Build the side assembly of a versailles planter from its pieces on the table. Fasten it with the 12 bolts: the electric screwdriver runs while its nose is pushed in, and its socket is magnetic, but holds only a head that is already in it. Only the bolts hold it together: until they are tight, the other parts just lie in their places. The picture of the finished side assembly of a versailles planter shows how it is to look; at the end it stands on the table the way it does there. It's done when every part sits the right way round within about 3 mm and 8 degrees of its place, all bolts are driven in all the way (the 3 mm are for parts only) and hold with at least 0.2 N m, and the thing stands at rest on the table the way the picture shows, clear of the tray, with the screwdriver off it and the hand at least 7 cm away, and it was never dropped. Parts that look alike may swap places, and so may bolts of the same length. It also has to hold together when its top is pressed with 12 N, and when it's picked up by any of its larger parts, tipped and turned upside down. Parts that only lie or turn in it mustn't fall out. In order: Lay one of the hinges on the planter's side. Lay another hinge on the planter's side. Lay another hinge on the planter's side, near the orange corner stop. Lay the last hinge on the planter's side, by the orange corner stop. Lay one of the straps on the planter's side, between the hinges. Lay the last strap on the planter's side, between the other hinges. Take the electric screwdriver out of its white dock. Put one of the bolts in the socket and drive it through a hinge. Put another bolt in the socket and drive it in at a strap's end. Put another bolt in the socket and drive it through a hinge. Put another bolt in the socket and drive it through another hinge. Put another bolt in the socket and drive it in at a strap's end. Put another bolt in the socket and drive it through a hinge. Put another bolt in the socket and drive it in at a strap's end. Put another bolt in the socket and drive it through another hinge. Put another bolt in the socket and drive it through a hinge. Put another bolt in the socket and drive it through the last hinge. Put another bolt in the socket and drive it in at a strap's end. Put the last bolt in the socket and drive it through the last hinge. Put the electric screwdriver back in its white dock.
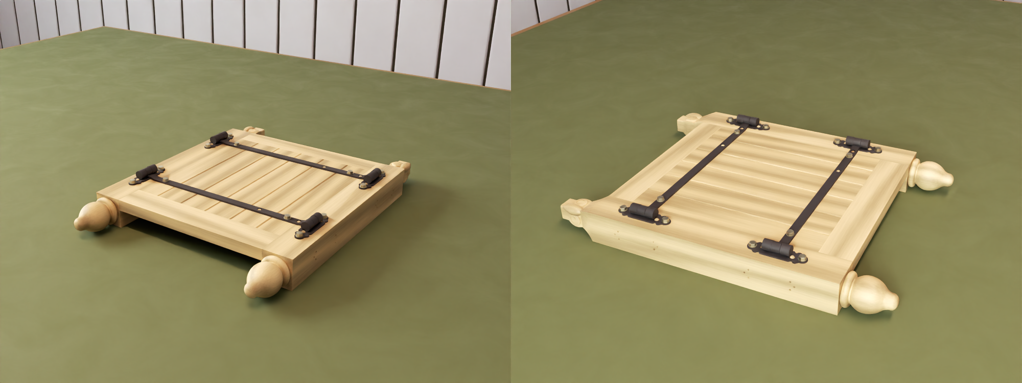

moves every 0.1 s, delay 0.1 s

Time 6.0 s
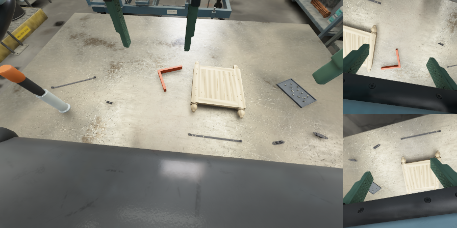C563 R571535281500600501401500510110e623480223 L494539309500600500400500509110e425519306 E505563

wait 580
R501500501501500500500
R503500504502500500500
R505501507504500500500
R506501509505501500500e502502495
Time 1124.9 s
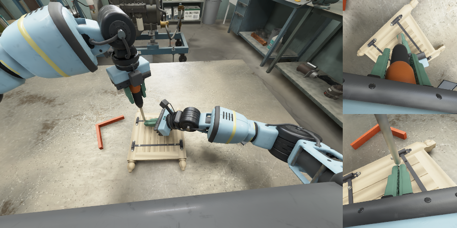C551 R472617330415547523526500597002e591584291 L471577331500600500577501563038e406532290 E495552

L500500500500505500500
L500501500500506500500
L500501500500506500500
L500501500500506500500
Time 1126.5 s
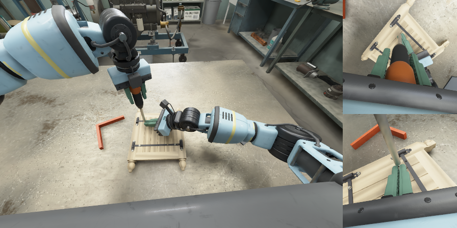C551 R472617330415547523526500597002e590584291 L471579331499600499584501554038e406533290 E495552

L500499500
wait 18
L500498500
hold
hold
hold
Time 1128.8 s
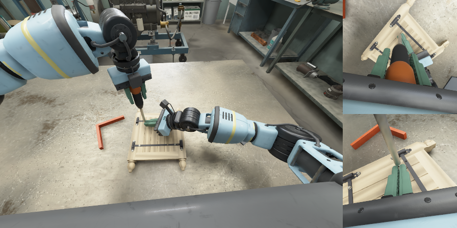C551 R472617330414546523526500597002e590584291 L471579331499600500584501554038e406533290 E495552

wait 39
R501503500500500499514
R501503500500500499507
hold
hold
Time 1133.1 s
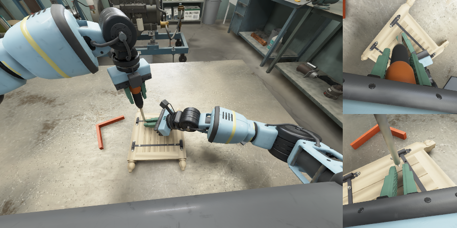C551 R472617330415546523526500597007e590584291 L471578331499600500584501554038e406533290 E495552

L500499500
L499496501
L499493502
R505500498 L497495504500501500500
R512496497 L494499506500503500500
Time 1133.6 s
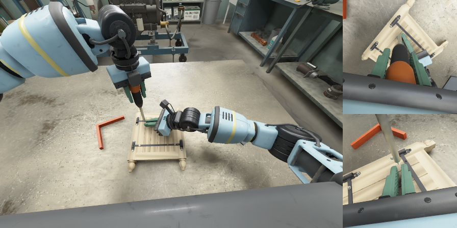C551 R472617330415546523526500597007e590584291 L470577332499600500584501554038e407532290 E495552

R522487494 L493502508
R531481492e533486495 L495504508500502500500
R538482494501499497500 L498503504
R541486497503498493500 L499501501
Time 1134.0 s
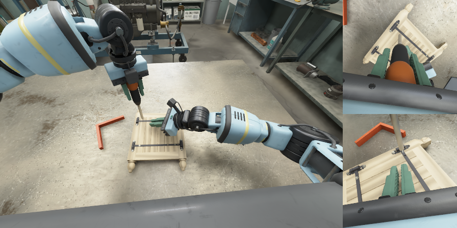C551 R481613328415547523526500596007e600581289 L468578335499600499586501551038e406533290 E495552

R544491500507497488500
R547498502509495482500e528468495
R549502505510493479500
R550504507510492478500
